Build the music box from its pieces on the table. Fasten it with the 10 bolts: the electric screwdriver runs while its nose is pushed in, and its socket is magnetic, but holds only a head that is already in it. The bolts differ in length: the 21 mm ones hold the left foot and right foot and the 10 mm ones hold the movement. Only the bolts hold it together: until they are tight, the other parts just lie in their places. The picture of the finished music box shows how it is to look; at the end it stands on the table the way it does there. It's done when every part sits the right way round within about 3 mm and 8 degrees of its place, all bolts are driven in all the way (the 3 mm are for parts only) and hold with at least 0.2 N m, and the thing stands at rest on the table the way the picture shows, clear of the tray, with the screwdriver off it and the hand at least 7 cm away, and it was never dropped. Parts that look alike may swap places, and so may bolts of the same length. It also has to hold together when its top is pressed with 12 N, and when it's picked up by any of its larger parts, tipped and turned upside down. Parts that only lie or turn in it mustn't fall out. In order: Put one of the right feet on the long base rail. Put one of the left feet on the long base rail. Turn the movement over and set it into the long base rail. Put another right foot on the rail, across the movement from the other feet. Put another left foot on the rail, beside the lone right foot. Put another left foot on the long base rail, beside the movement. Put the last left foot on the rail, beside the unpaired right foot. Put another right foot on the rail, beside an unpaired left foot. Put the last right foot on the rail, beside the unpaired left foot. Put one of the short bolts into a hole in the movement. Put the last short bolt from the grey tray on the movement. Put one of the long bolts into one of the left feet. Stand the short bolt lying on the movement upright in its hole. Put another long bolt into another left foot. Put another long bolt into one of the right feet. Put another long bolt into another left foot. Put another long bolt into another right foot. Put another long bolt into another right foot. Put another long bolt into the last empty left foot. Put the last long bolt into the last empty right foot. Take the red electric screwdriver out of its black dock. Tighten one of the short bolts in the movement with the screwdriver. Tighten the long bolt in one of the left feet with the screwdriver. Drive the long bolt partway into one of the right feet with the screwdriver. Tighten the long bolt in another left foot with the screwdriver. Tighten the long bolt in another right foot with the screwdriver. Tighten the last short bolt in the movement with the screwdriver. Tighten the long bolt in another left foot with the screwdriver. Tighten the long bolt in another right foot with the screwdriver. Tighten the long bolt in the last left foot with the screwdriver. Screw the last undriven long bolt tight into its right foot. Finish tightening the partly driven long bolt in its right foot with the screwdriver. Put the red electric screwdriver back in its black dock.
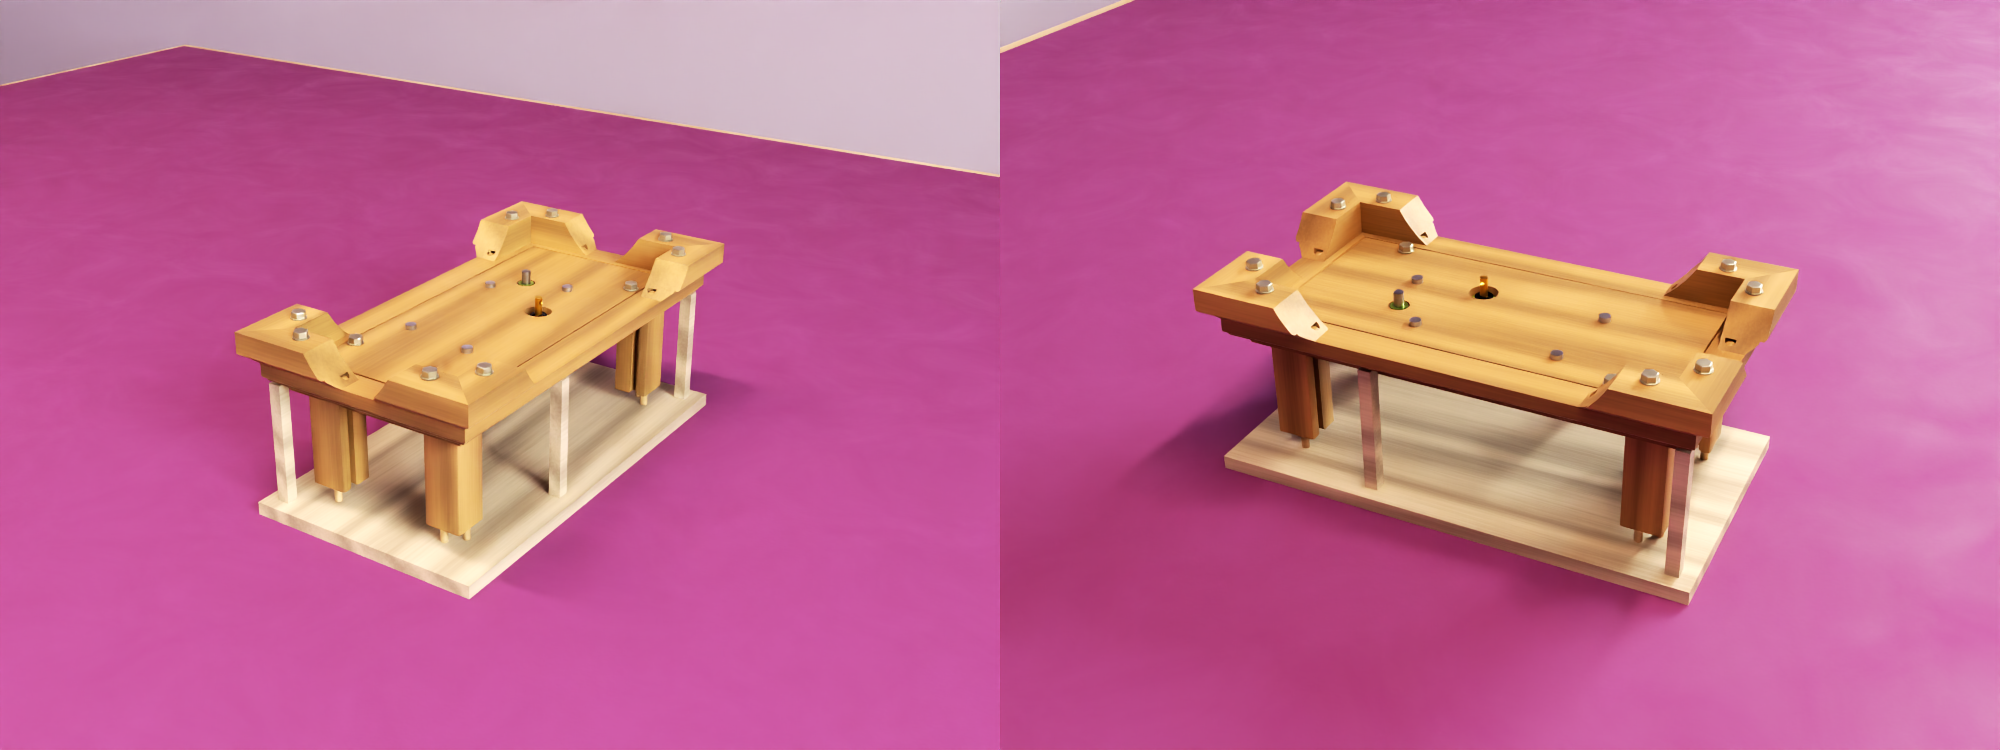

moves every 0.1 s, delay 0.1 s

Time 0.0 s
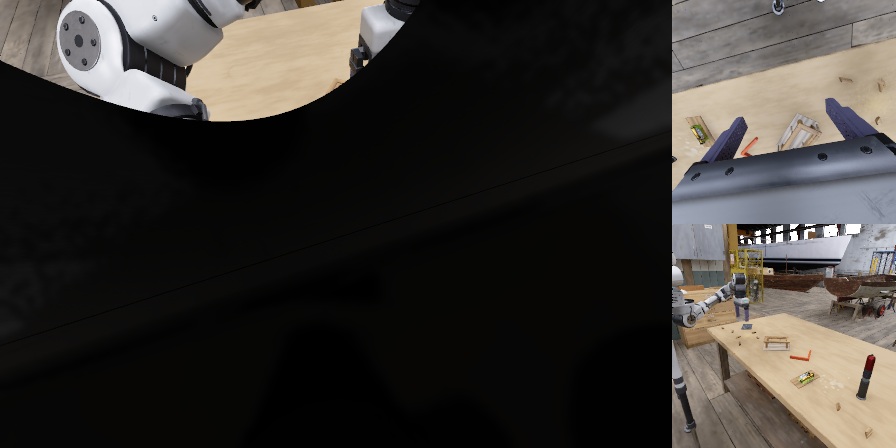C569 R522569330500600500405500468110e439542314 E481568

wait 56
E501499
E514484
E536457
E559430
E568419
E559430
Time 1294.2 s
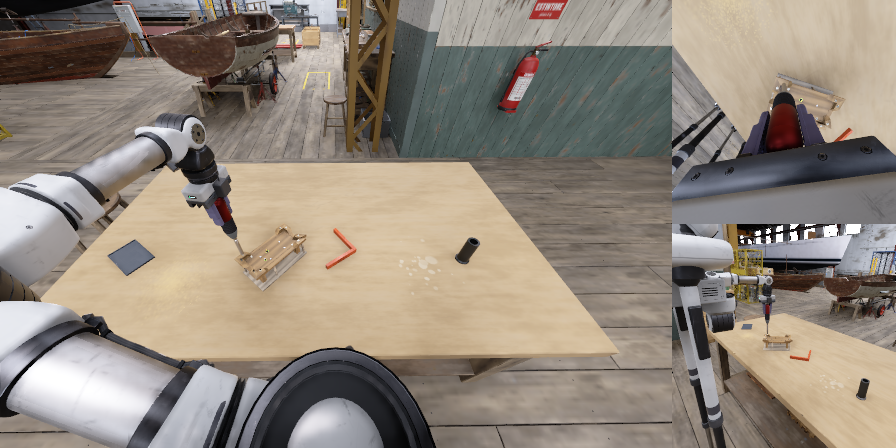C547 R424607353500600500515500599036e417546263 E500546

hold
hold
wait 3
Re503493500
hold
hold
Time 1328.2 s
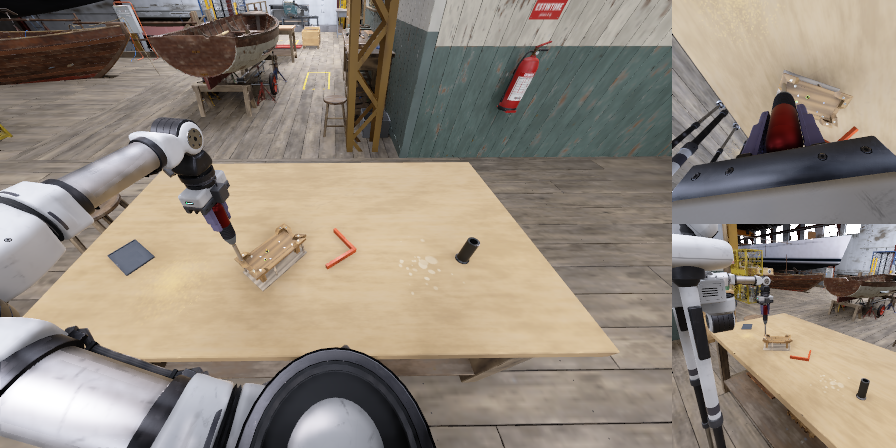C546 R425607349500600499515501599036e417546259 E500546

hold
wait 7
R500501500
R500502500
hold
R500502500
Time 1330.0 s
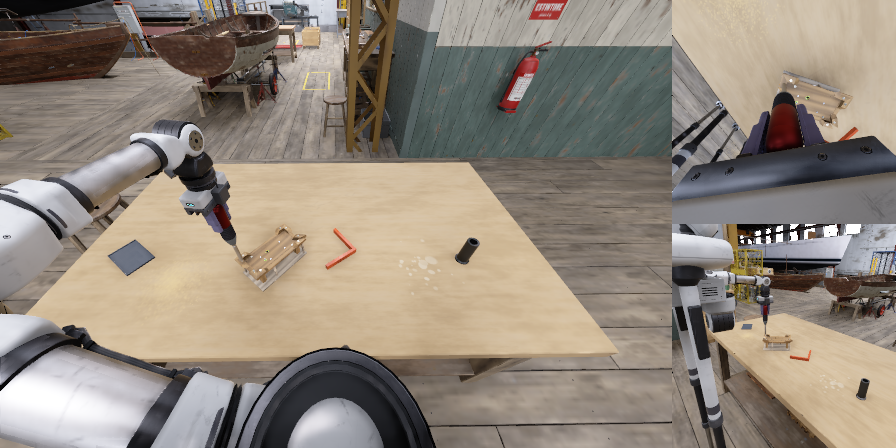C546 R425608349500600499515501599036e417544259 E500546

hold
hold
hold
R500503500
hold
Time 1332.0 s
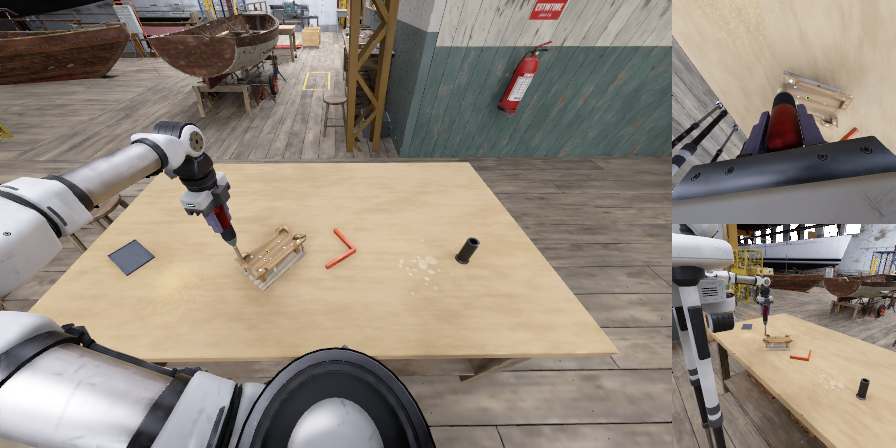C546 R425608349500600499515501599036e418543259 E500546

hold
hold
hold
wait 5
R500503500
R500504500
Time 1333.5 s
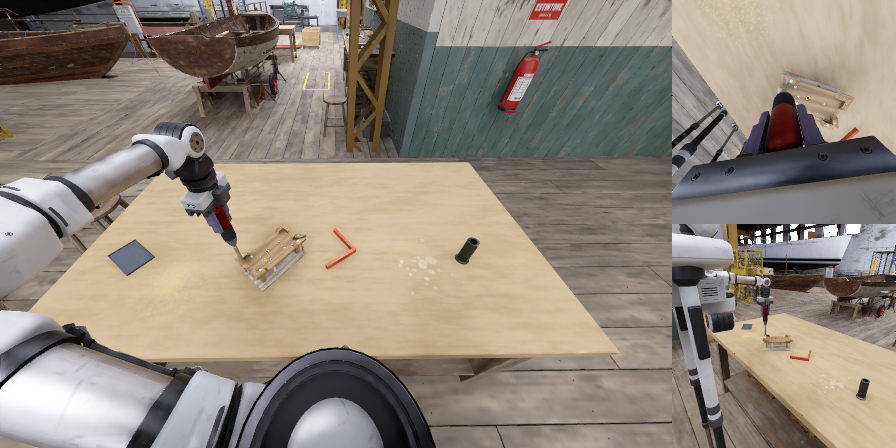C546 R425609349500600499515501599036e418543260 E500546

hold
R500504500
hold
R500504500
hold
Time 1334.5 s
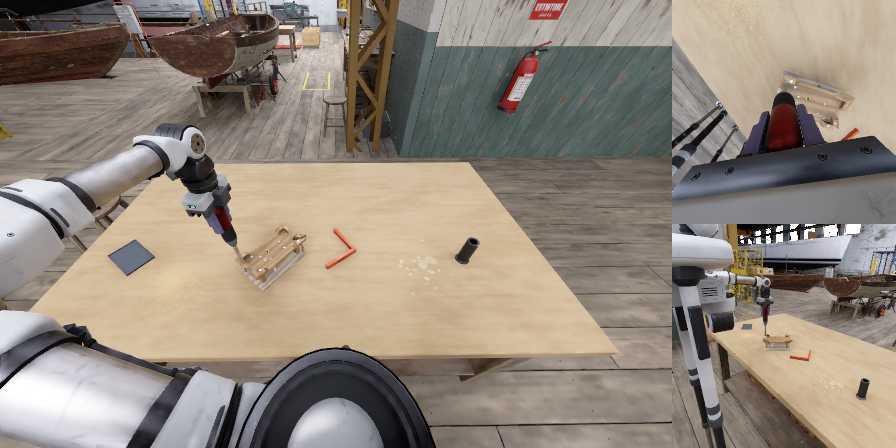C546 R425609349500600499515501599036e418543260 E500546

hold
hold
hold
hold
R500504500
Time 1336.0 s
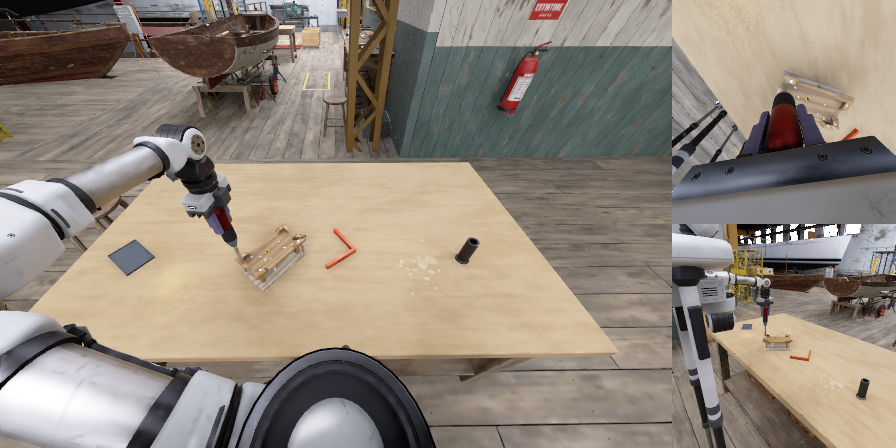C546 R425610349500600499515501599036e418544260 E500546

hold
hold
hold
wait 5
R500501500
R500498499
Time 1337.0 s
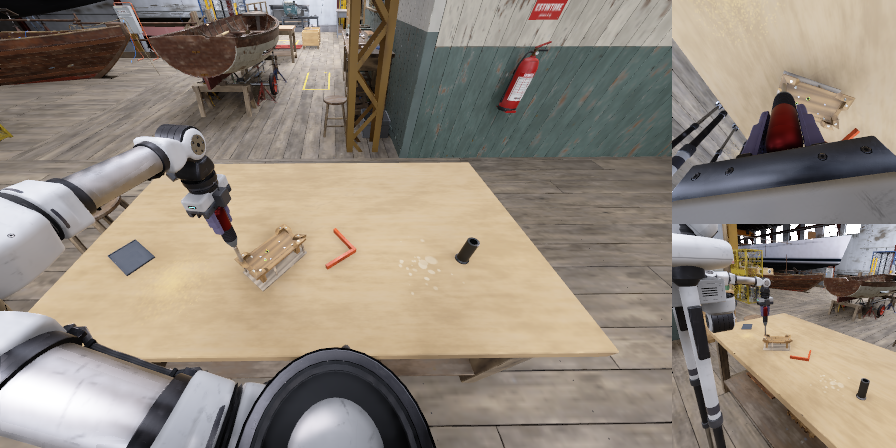C546 R425610349500600499515501599036e418544260 E500546

R497499496503500498500
R494501493505500496500
R492501491507500494500
R492501490507500494500
R492502490507500494500
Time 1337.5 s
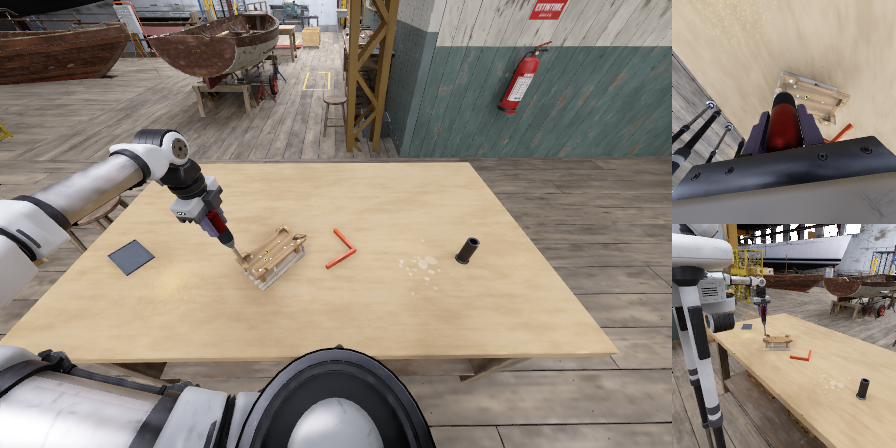C546 R422609345506600507514492599036e416545253 E500546

R492503490507500494500
R492503490507500494500
R492503490507500494500
R492504490507500494500
R492504490507500494500
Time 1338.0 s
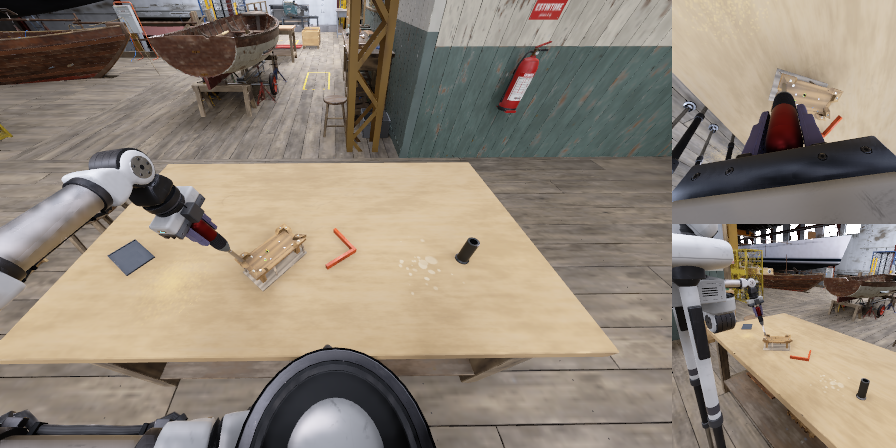C547 R418610340517596521513477596036e413553239 E500546

R492505491507500494500
R492504491507500495500
R494501493505500496500
R496497496503500498500
R498495498
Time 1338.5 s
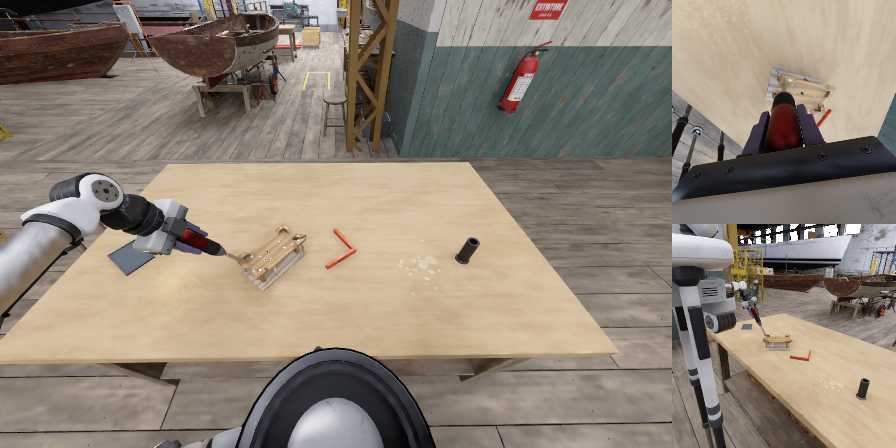C547 R414612335526591532510465593036e412561228 E500546

hold
hold
R500499500
R500499500501500499500e503488500
hold
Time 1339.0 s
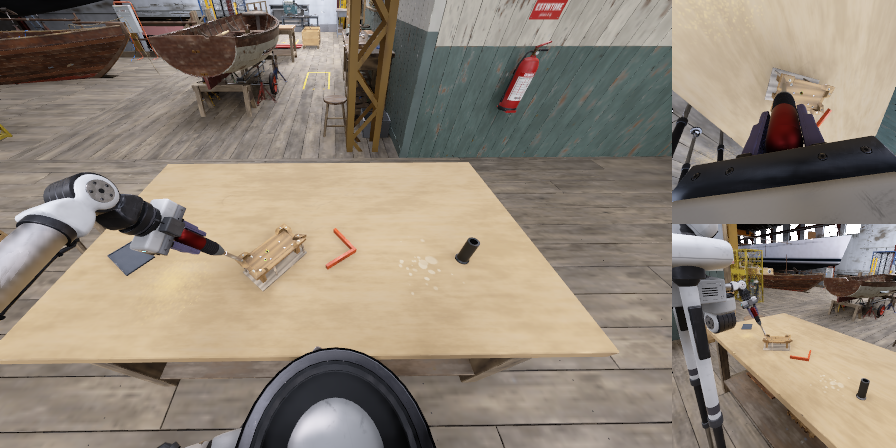C547 R414611335527591532510464593036e412561227 E500546

hold
hold
hold
R501497500499500500500
R506489499497500503500
R513480500494500506500
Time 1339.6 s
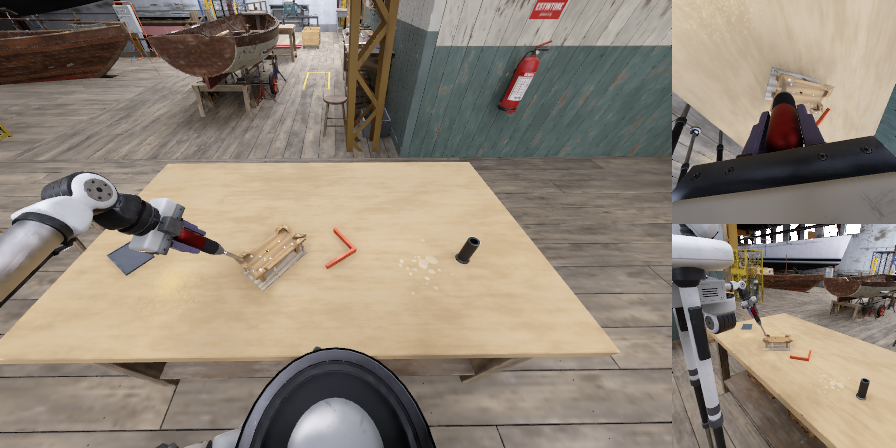C547 R414610335527591532510464593036e413558227 E500546

R525477501490500509500e507466518
R535480502486500511500e504475527
R541485504485500512500e500490535
R541491506486500511500e499500540
R533499506489500509500e500500536
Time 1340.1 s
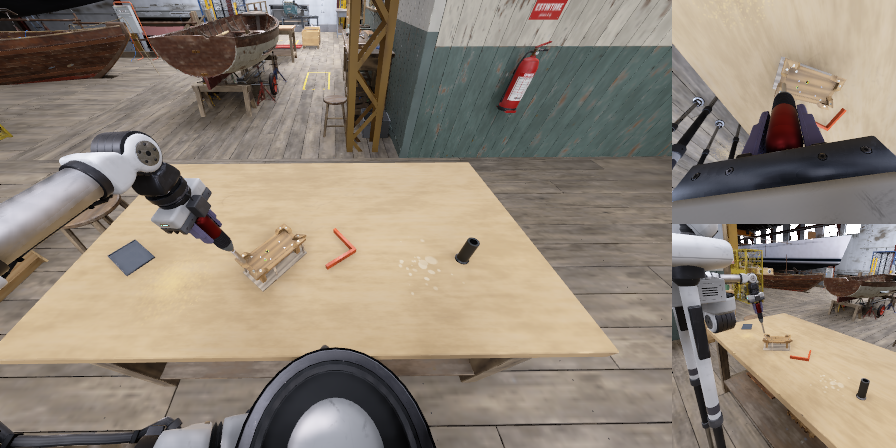C547 R428601336510599513514486598036e415546238 E500546

R524505504493500506500e500503527
R513504501496500503500
R504501500
hold
hold
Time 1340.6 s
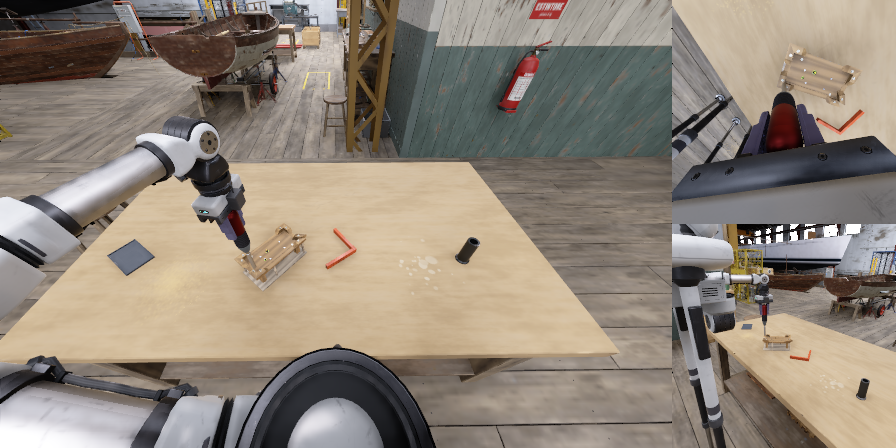C547 R439602338500600500515500599036e415547250 E500546

hold
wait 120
R500499500
R497502500
R493505500
R494505499
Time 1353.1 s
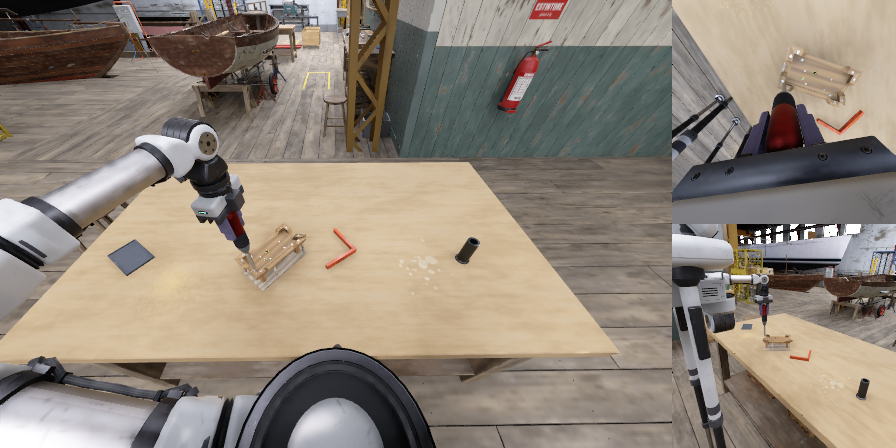C547 R438603338500600501515499599036e415547250 E500546

R498504499
R500504500
R500503500
R500502500
hold
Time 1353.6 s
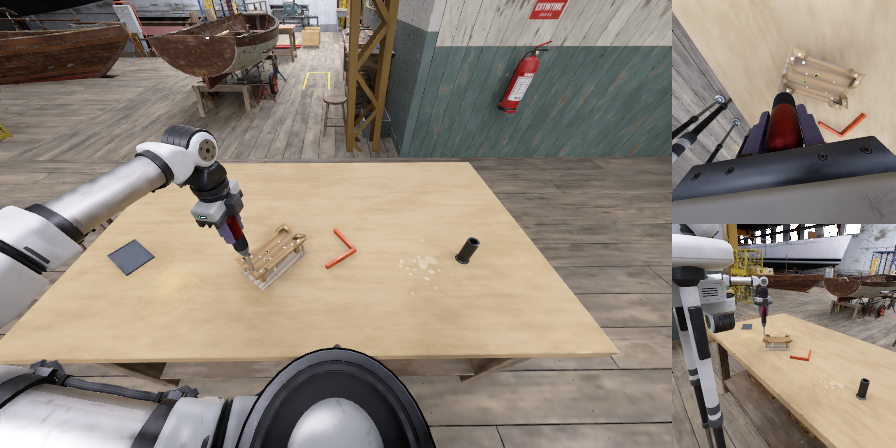C547 R437606338500600501515499599036e415548250 E500546

R500500500
R500500500
R500501500
hold
hold
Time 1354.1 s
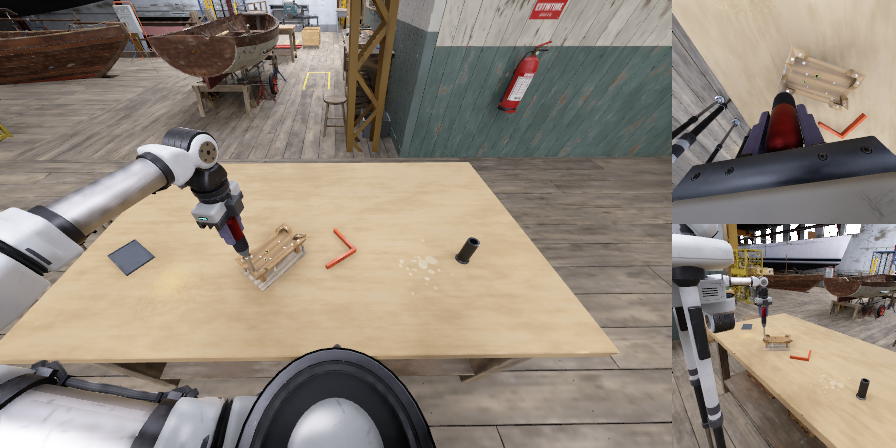C547 R437607338500600501515499599036e414549250 E500546

hold
hold
hold
Re505487499
hold
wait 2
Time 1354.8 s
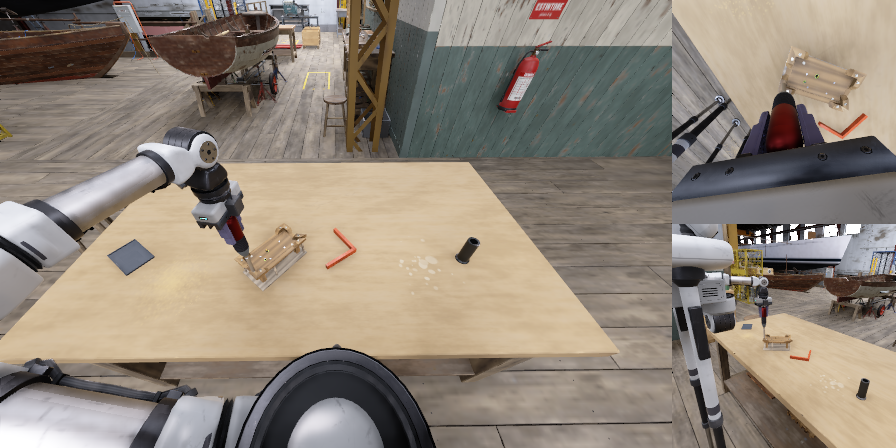C547 R437607338500600500515499599036e415546250 E500546

hold
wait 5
R500500500
R500501500
R500502500
R500503500
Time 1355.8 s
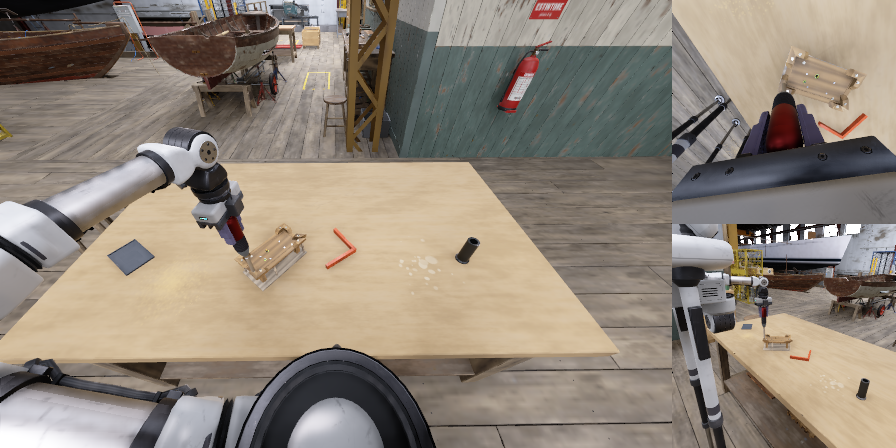C546 R437607338500600501515499599036e415546250 E500546

hold
hold
R500503500
hold
hold
hold
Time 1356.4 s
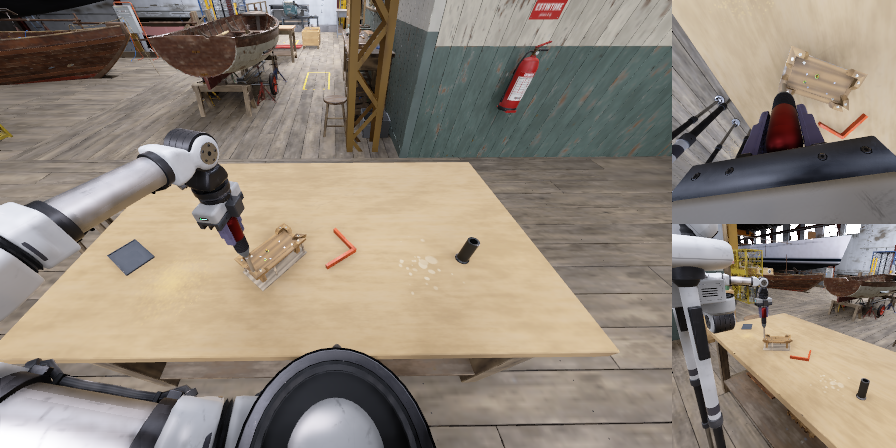C546 R437607338500600501515499599036e415546250 E500546

hold
R500503500
hold
hold
hold
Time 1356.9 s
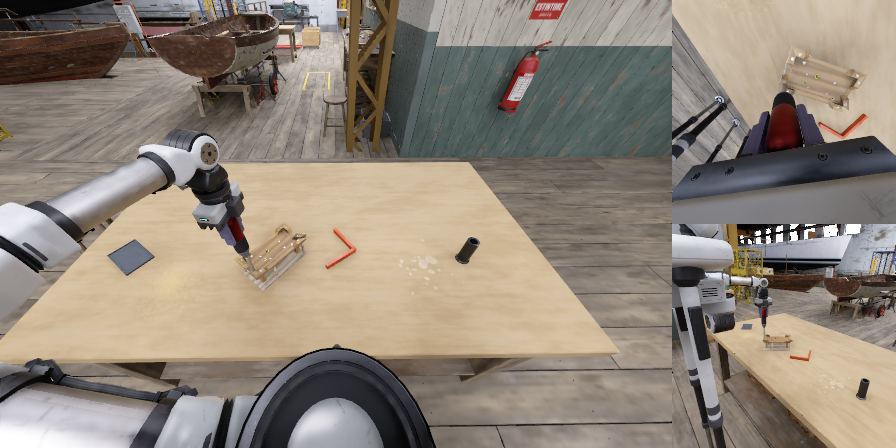C546 R437607338500600501515499599036e415546250 E500546

R500503500
hold
R500503500
hold
hold
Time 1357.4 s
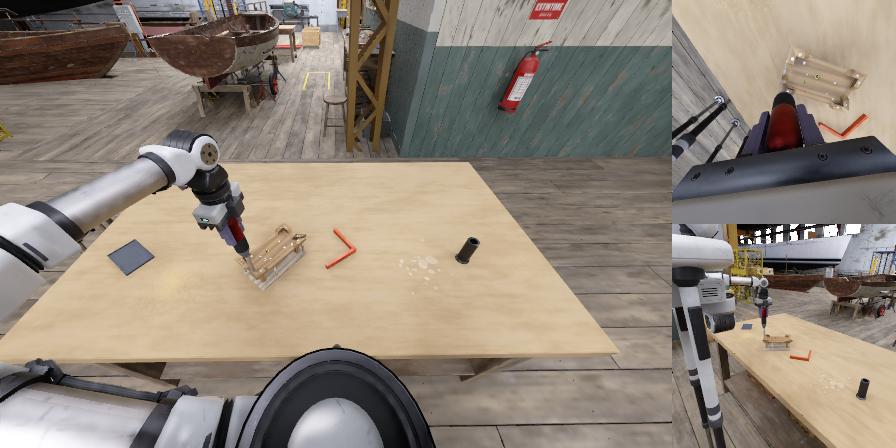C546 R437608338500600501515499599036e415546250 E500546

hold
hold
hold
Re504489499
hold
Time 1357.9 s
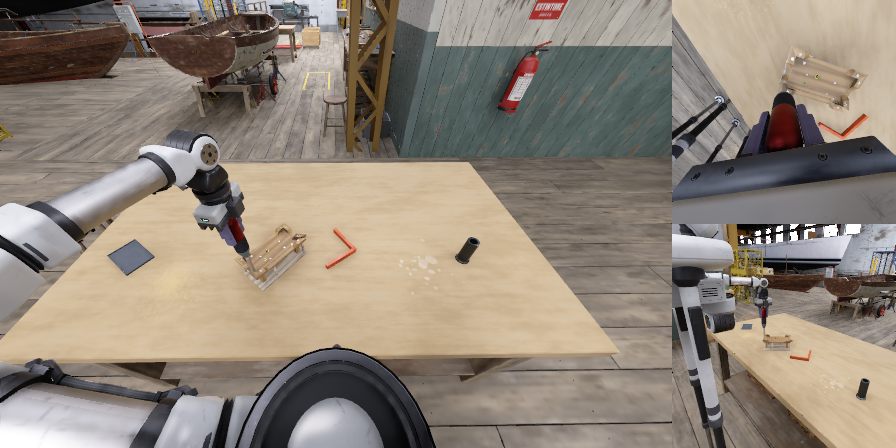C546 R437608338500600501515499599036e416544250 E500546

hold
hold
hold
hold
hold
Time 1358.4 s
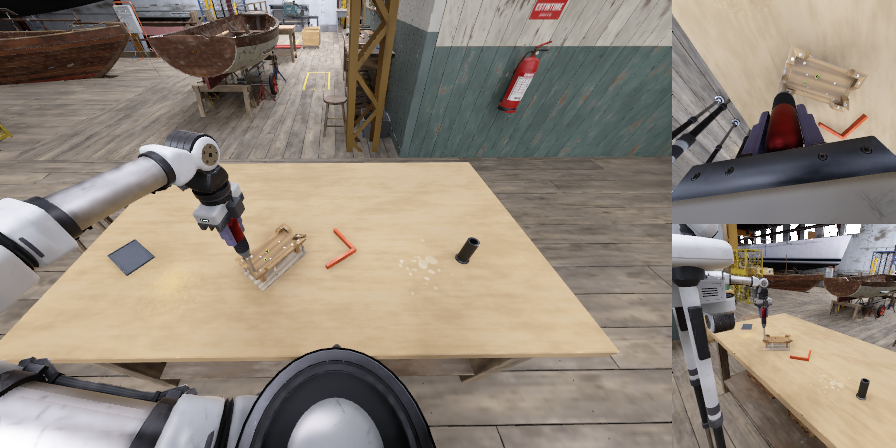C546 R437608338500600501515499599036e417543250 E500546

hold
hold
hold
hold
hold
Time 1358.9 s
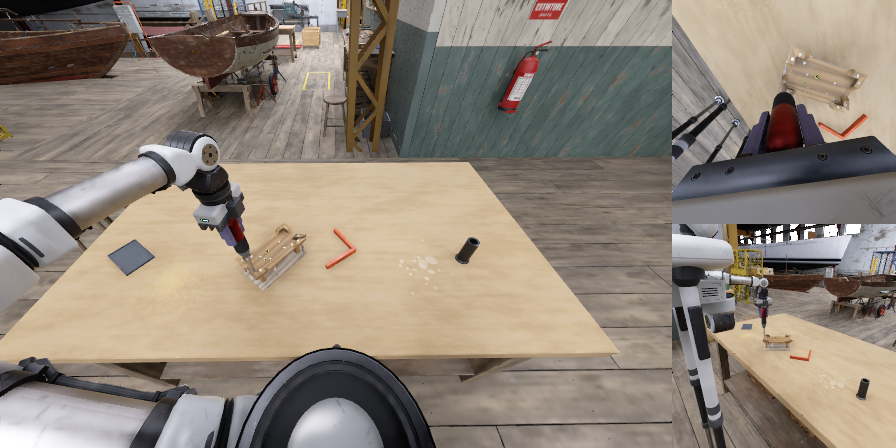C546 R437608338500600501515499599036e416543250 E500546

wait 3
R500503500
hold
R500504500
hold
hold
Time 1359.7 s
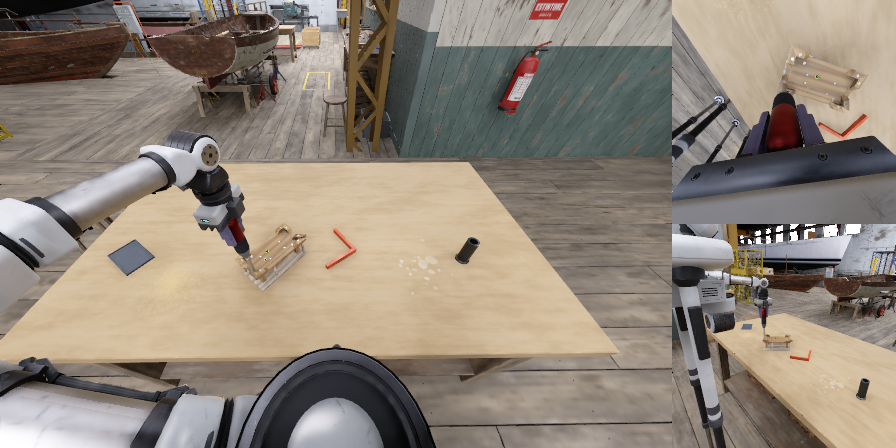C546 R437608338500600501515499599036e416543250 E500546

hold
R500504500
hold
hold
hold
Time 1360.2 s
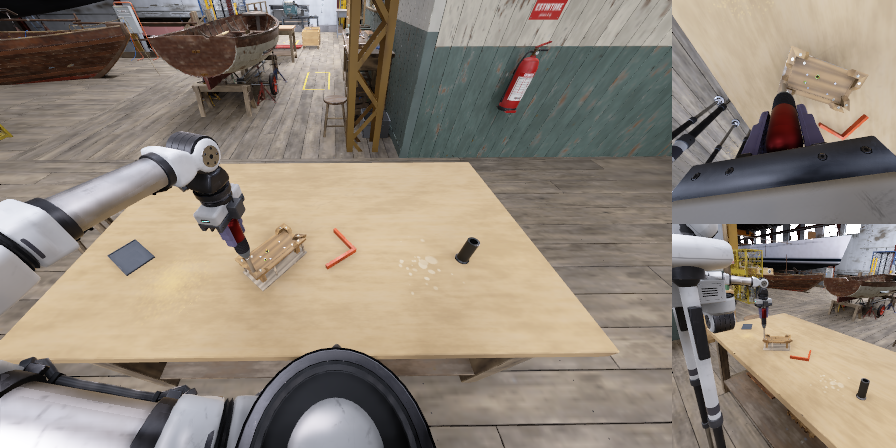C546 R437609338500600501515499599036e416543250 E500546

R500504500
hold
hold
R500504500
hold
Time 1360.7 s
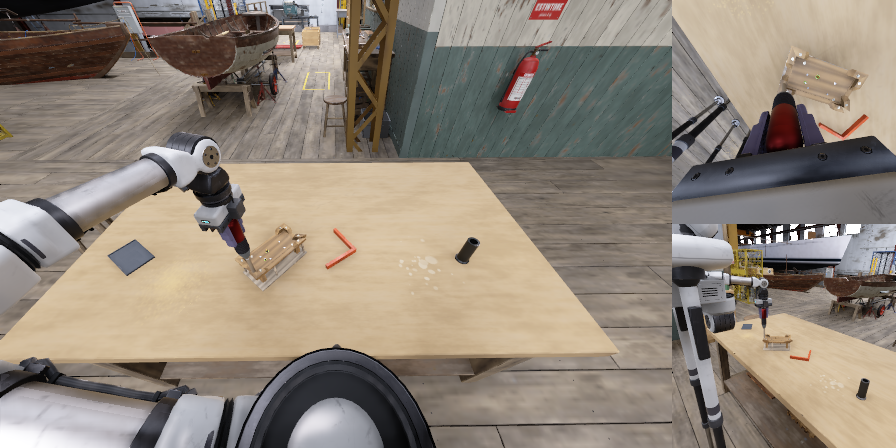C546 R437609338500600501515499599036e416543250 E500546

hold
hold
R500504500
hold
hold
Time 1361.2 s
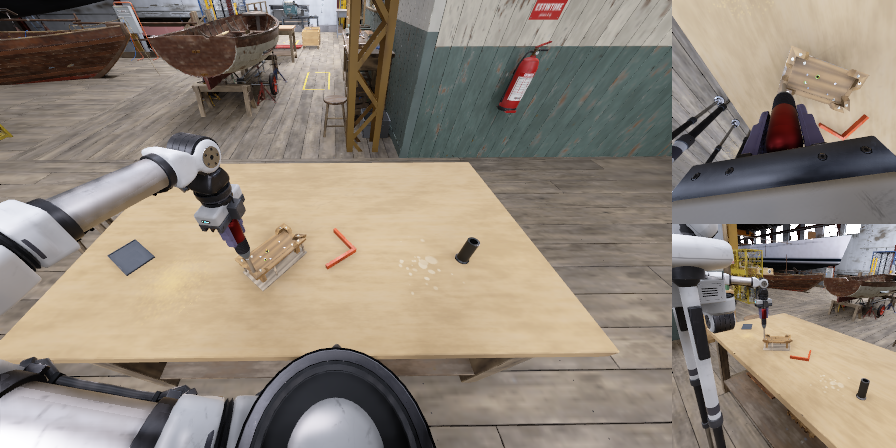C546 R437609338500600501515499599036e416544250 E500546

R500504500
hold
hold
R500504500
hold
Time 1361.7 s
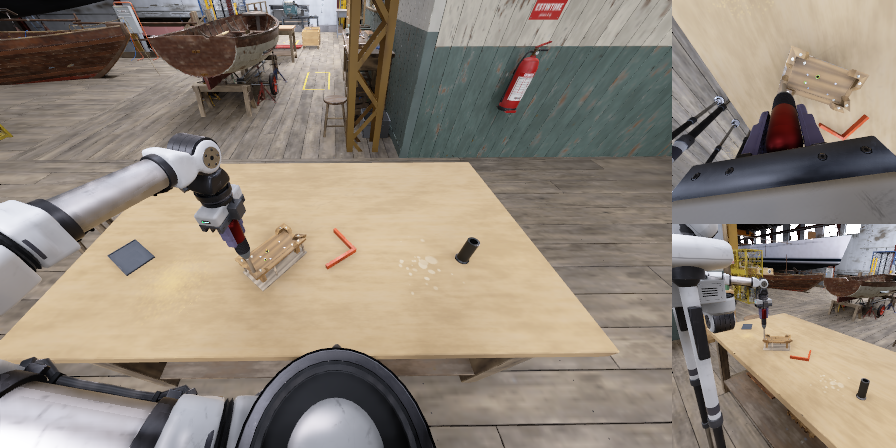C546 R437609338500600501515499599036e416544250 E500546

hold
R500504500
hold
hold
hold
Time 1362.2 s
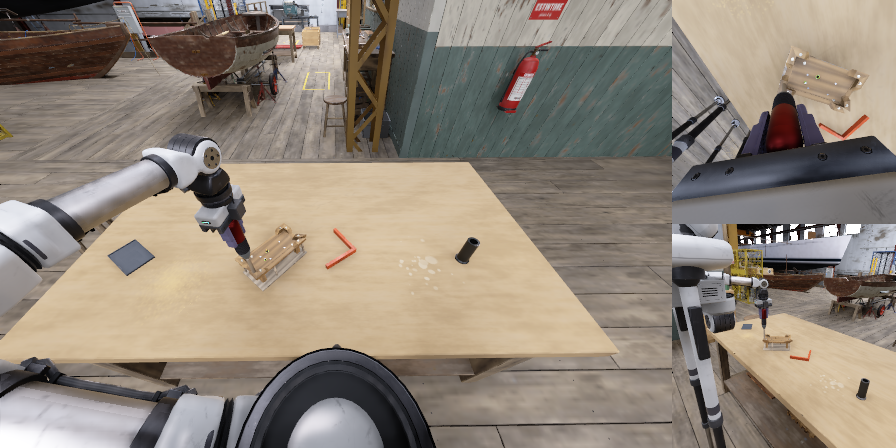C546 R437609338500600501515499599036e416544250 E500546

hold
hold
R500504500
hold
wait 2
R500505500
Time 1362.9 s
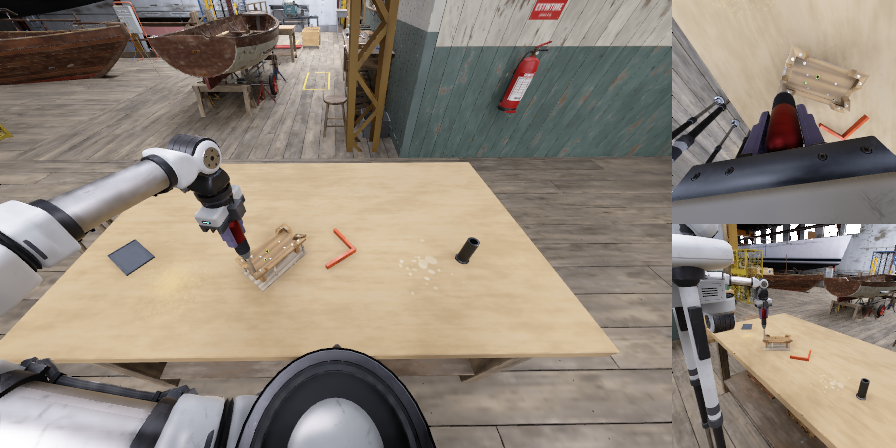C546 R437610338500600501515499599036e416544250 E500546

hold
R500504500
hold
hold
hold
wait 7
